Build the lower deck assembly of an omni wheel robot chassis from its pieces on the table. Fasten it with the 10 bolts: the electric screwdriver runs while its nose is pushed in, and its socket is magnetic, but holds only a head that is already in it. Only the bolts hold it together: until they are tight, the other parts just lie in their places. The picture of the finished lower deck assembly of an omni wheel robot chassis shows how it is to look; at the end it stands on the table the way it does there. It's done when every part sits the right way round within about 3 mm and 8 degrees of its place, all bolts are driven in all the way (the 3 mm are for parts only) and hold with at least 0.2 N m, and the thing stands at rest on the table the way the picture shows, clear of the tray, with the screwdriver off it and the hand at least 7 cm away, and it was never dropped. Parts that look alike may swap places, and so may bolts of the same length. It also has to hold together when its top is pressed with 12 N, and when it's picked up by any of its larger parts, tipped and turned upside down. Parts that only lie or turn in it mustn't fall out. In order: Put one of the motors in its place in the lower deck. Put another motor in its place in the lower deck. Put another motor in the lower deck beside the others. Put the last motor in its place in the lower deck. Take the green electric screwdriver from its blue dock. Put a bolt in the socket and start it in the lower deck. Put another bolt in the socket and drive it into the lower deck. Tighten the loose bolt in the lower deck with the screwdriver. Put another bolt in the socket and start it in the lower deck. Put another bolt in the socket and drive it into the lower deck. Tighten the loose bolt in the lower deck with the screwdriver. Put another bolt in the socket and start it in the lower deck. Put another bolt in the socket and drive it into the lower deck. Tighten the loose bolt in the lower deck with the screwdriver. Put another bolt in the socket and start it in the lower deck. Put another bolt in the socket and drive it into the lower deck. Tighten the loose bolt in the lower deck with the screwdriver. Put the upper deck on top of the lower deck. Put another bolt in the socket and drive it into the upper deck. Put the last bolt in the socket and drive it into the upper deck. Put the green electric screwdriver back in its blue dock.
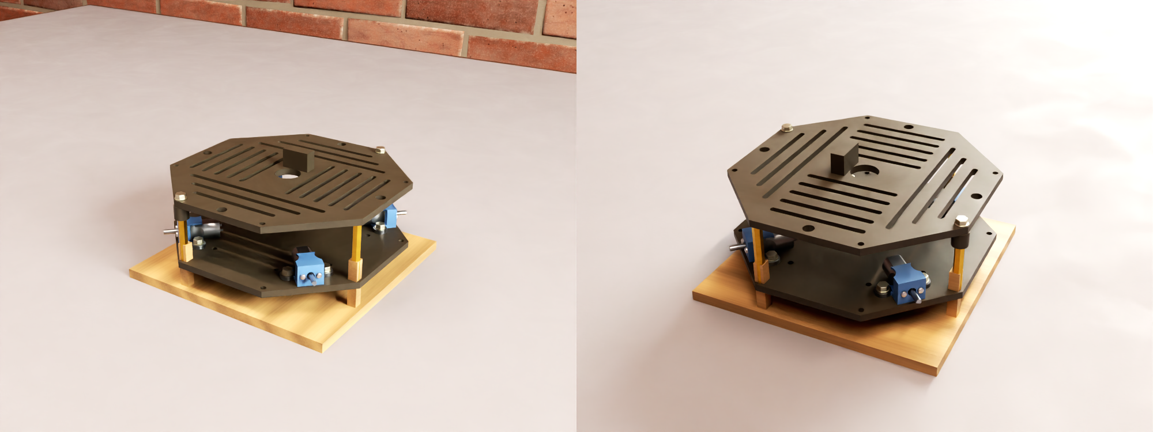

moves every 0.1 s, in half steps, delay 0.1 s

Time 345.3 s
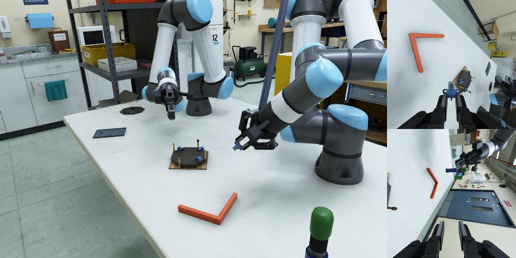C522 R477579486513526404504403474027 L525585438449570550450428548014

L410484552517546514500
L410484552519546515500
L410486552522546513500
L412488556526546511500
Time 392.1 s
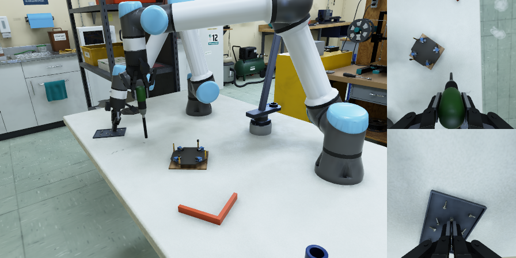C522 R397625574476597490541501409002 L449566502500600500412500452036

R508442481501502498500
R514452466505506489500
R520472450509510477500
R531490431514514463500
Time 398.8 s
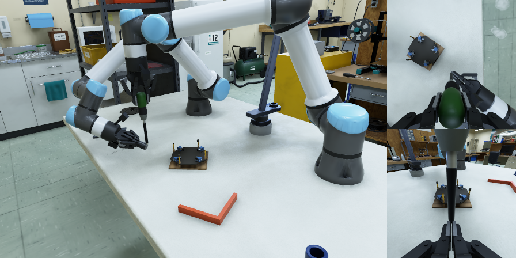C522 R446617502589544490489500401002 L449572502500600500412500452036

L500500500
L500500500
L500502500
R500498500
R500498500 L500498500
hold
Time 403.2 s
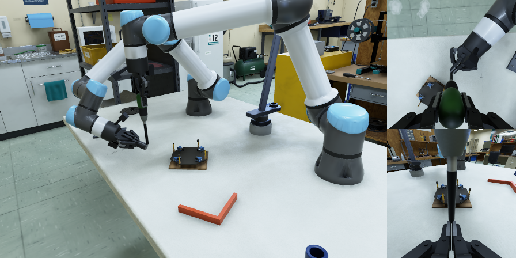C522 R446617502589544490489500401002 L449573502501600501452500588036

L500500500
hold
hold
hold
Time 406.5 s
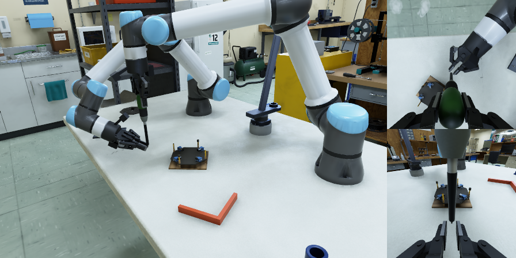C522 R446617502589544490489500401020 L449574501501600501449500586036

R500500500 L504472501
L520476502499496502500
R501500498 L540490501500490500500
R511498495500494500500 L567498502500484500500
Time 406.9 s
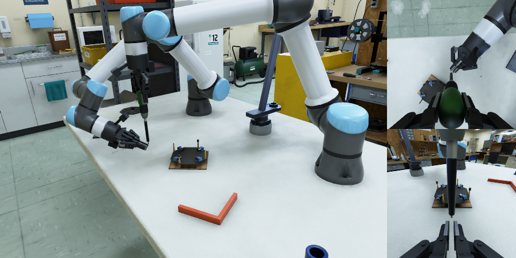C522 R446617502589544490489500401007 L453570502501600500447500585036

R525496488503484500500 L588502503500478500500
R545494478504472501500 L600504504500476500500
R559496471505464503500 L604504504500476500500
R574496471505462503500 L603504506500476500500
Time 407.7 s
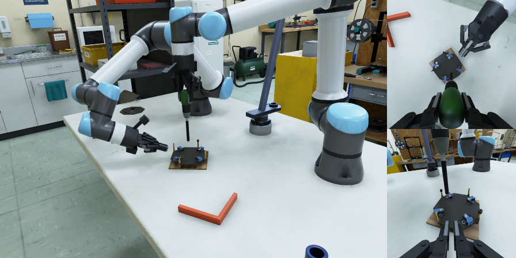C522 R471617496585546525525506403007 L494573504500600500421500561036

R547526513 L543526501499490497500
R527524507499500502500 L520532499
R513518502 L504532501500498500500
R503516502 L500520500
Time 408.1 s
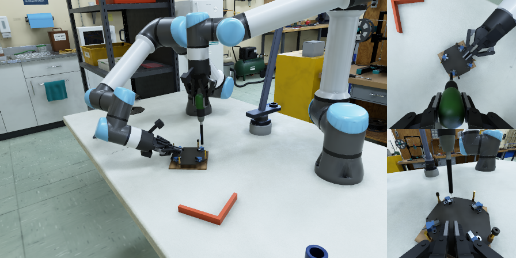C522 R479623498585546525525505403007 L503580504500600500417500556036

R502516501 L500504500
R502518501500500500500
hold
hold
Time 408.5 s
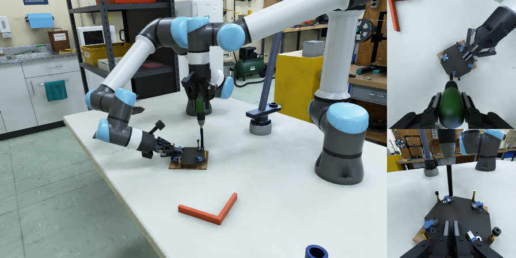C522 R479623497586545524525504403007 L503580504500600500417500556036

hold
hold
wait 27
L500502500
L500504500
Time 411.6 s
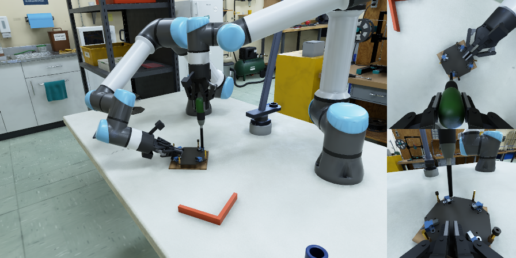C522 R479623497586545524525504403007 L503581504500600500417500556036

L500504500
L500504500
hold
hold
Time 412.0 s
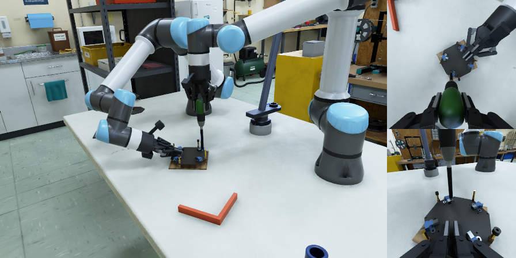C522 R479623497586545524525504403007 L503582504500600500417500556036

L500500500
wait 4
L500500500
hold
L501502498
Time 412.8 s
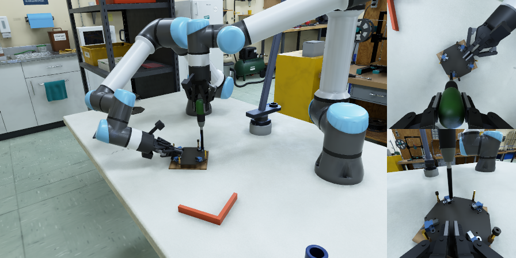C522 R479623497586545524525504403007 L503582504500600500417500556036

hold
L500500500
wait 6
L500500500
L500502500
L500502500
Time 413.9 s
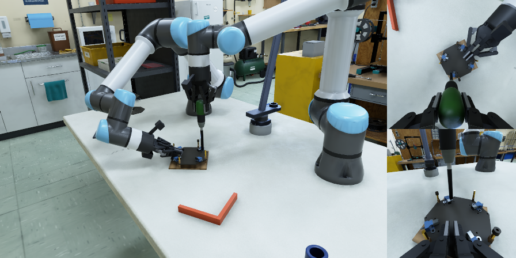C522 R479623497586545524525504403007 L503583504500600500417500556036

L500502500
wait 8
L501502498
L501502496
L501502498
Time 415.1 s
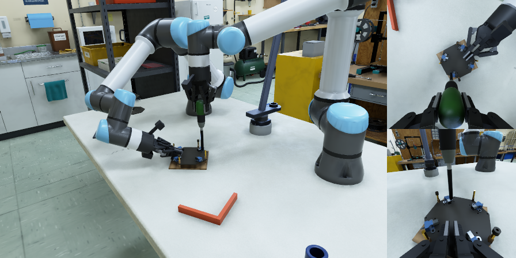C522 R479623497586545524525504403007 L503583504500600501417499556036

L502502501
L503502502
L500500503
L498500503
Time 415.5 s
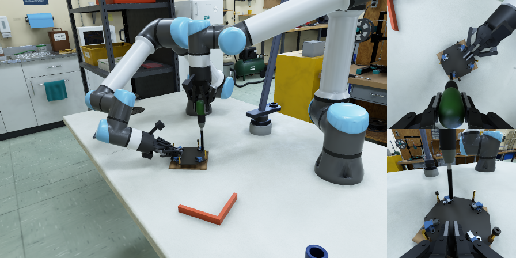C522 R479623497586545524525504403007 L503583504499600500417499556036

hold
L497500500
hold
L498502499
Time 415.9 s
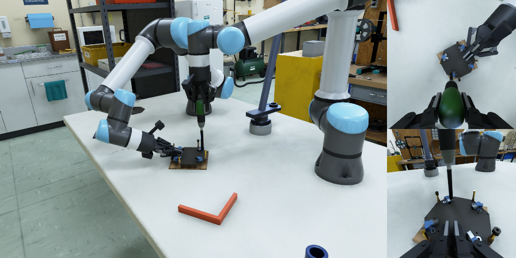C522 R479623497586545524525504403007 L503583504500600500417500556036

L500502497
hold
L502502497
L503502500
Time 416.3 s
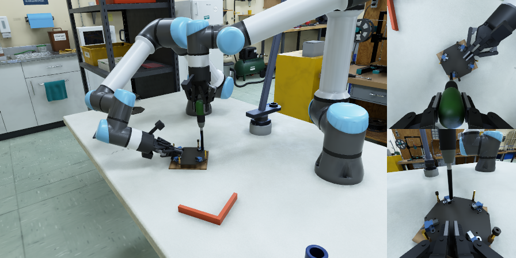C522 R479623497586545524525504403007 L503583504500600500417500556036

hold
L502502501
L500502503
L499502502
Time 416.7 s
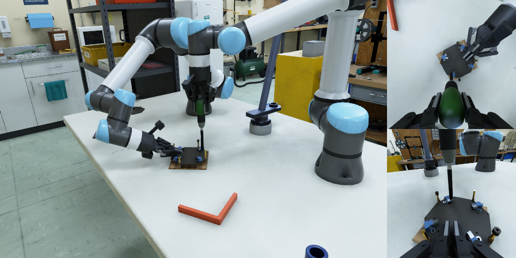C522 R479623497586545524525504403007 L503583504499600500417499556036

hold
hold
hold
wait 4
L500506500
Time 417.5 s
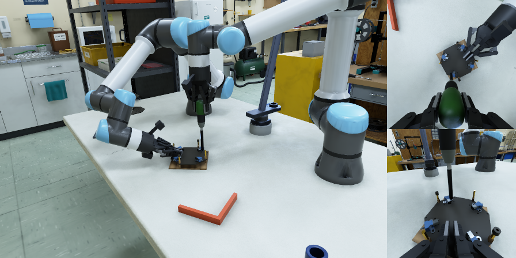C522 R479623497586545524525504403007 L503583504500600500417500556036

L500510500
L500512500
hold
hold
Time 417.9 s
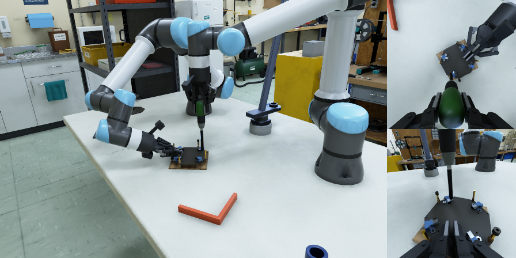C522 R479623497586545524525504403007 L503584504500600500417500556036

hold
hold
hold
hold
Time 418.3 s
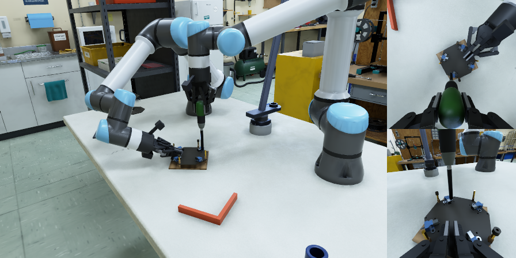C522 R479623497586545524525504403007 L503584504500600500417500556036

hold
hold
hold
L500502500
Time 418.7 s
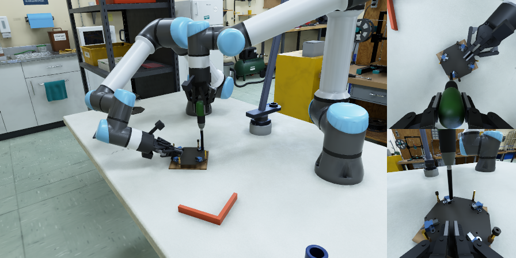C522 R479623497586545524525504403007 L503584504500600500417500556036

L500498500
L500498500
hold
hold
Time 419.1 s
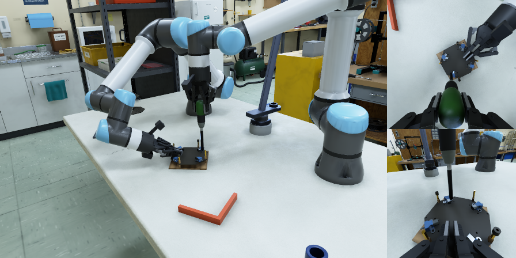C522 R479623497586545524525504403007 L503583504500600500417500556036

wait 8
L500500500
L500494500
L500490500
L500490500
hold
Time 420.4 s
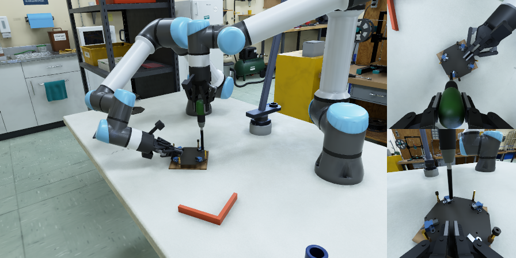C522 R479623497586545524525504403007 L503582504500600500417500556036

hold
hold
hold
hold
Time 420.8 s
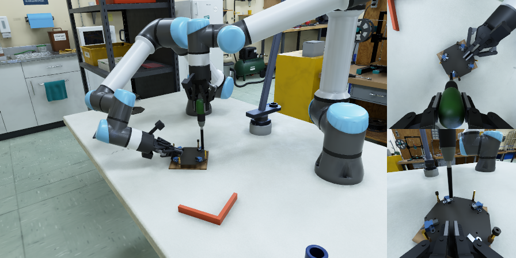C522 R479623497586545524525504403007 L503582504500600500417500556036

hold
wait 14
R502516501 L500496500
R502506501 L500484500
R500492500 L500468500
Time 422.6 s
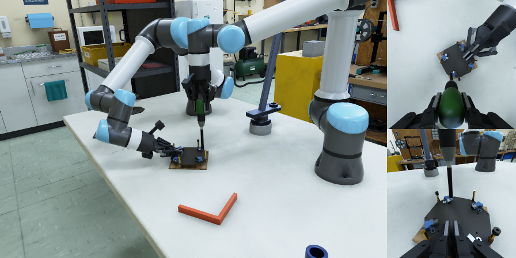C522 R479623497586545524525504403007 L503581504500600500417500556036

R485474497 L500448500
R466460493 L498432499
R448464498499506504500 L491436499500494500500
R437474507499516512500 L478450500501486498500
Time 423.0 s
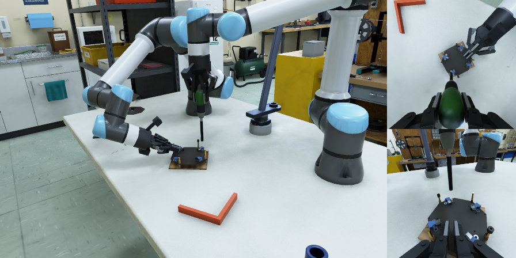C522 R475617497585546524524505403007 L502569504499600500417499555036

R430486527499528519500 L455474498501472498500
R429496546499538526500 L432490496500458500500
R427502556500546532500 L415498497500448500500
R423504561502550536500 L402496498500442500500
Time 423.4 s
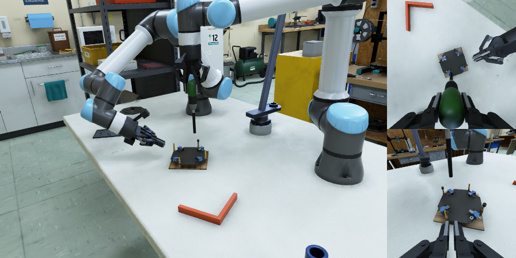C522 R459614504580560504500507400007 L491564503500600501405500532036

R423504561506548536500 L399496498500440500500
R423502561509548536500 L400498496499438502500
R422502563512548535500 L400498496499438502500
R422502563515548535500 L403496496500440503500
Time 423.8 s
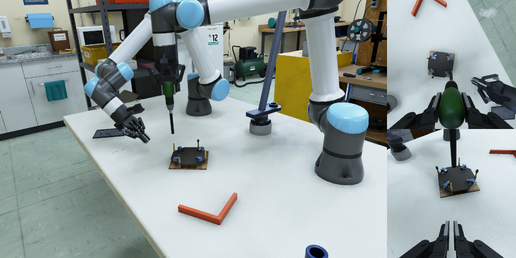C522 R442615517559578481462507408007 L469564503500600500401500486036

R425502562517548531500 L419500497500452503500
R425502562520548531500 L435504499499464502500
R422502563524548529500 L454514500500478500500
R421502564525546527500 L470520501
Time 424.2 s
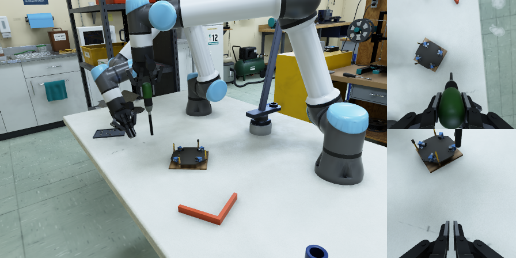C522 R425616531532592476430506429007 L452564502500600500411500454036

R423504566527546524500 L486514500
R424504567528548522500 L496504499
R423502566532546520500 L500498500
R423502566535546517500
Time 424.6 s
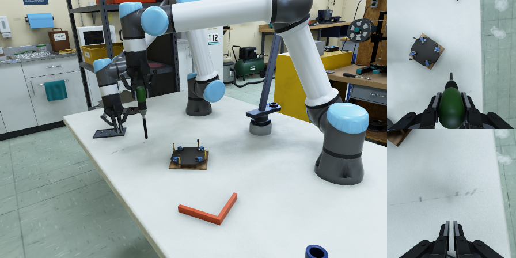C522 R408616546509599487409503460007 L449567502500600500412500452036

R423502566535546512500
R424502567535546510500
R431500561533542508500
R438502557531538504500
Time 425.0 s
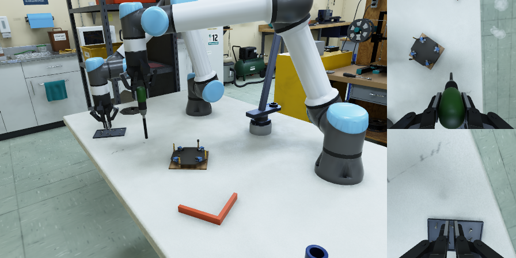C522 R390616562501599513400501498007 L449567502500600500412500453036

R452510545525530503500
R468518529519520501500
R483526515510510500500
R494530505
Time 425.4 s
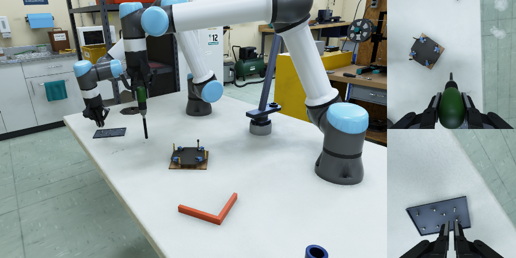C522 R382619569503597525401500514007 L449567502500600500412500453036

R500520500502500501500
hold
hold
hold
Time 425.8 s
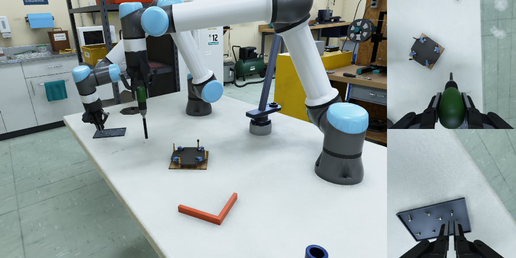C522 R382622569503596526401499515007 L449567502500600500412500453036

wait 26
R500504500
R498508499
R498510499
R500510500
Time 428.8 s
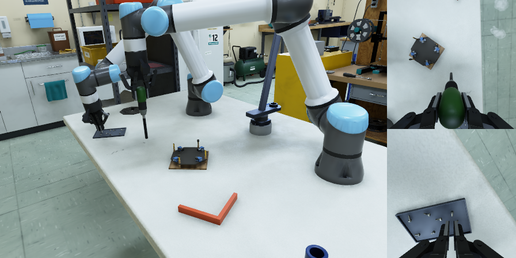C522 R382623569503596526401499515007 L449567502500600500412500453036

R500510500
R500510500
R500510500
R500510500
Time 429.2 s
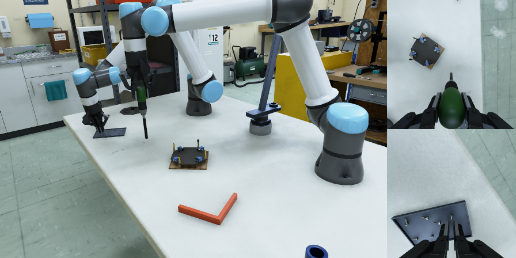C522 R382626569503596526401499515007 L449567502500600500412500453036

R500510500
R500510500
R500508500
hold
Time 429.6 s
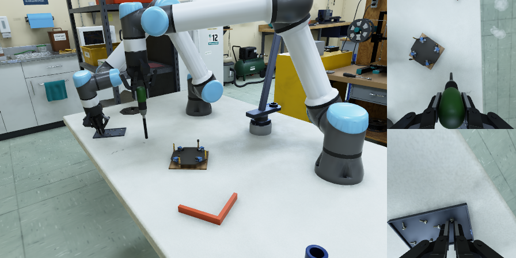C522 R382628569503596526401499515008 L449567502500600500412500453036

R500500500
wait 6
R500500500500500500493
hold
hold
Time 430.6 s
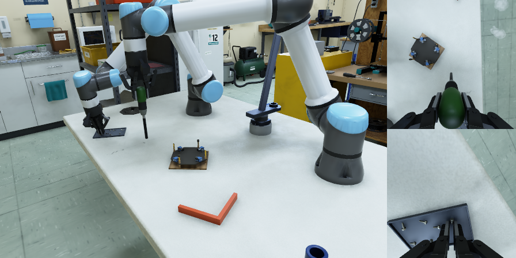C522 R382628569503597526401499515002 L449567502500600500412500453036

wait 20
R500498500
R500484500
R500468497
R507450490
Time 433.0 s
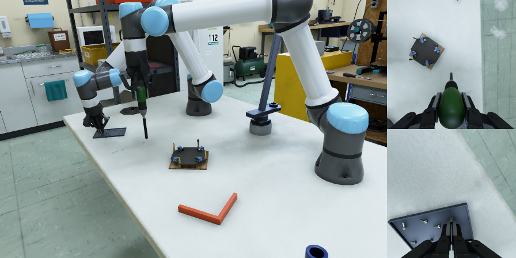C522 R382625569503597526401499515002 L449567502500600500412500453036

R515442481497496500500
R523456467487484501500
R528478456476472500500
R535494446467464499500
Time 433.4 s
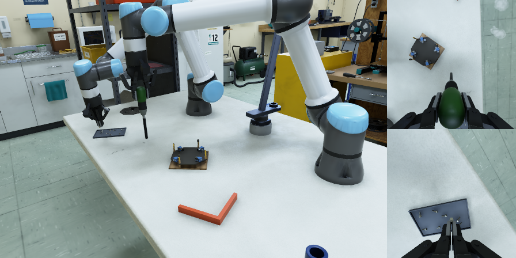C522 R386615563500598520400499506002 L449567502500600500412500453036

R539498437461456497500
R541502434459452493500
R544502433456452489500
R546500434457454485500
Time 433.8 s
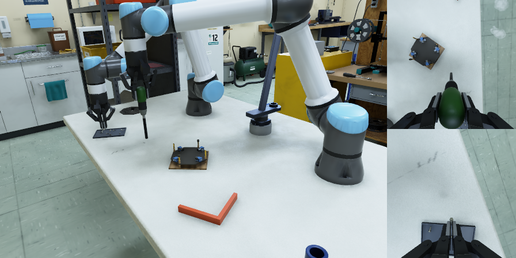C522 R395615550502600492404500473002 L449567502500600500412500453036

R546498434459454481500
R546500434462452478500
R545500436464452475500
R545500436466452472500
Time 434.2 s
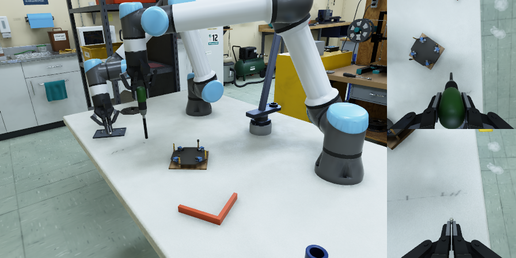C522 R405615535523592469420500440002 L449567502500600500412500453036

R545500436468452468500
R545498436472452466500
R545498436475452463500
R545498439480452459500
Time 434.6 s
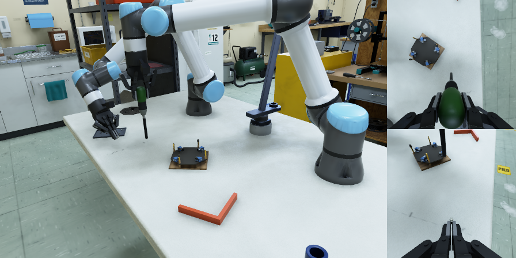C522 R415615521555576465447500415002 L449567502500600500412500453036

R545500439483452459500
R542498444487456462500
R536500452492462463500
R524508468495472472500
